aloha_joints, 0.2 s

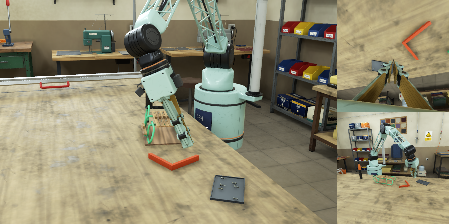R joints -26 47 80 27 61 62, 766 505 131, -26 32 -91, -78 -63 0, 6. Torso joints 9. Base. Camera 1497 1235 547, -64 -71 -30, -75 66 1
[-0.447, 0.824, 1.390, 0.474, 1.072, 1.074, 0.03, 0.009, 0.000, 0.000, 0.000]

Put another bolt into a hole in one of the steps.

[-0.345, 0.847, 1.357, 0.581, 1.222, 0.923, 0.00, 0.009, 0.000, 0.000, 0.000]
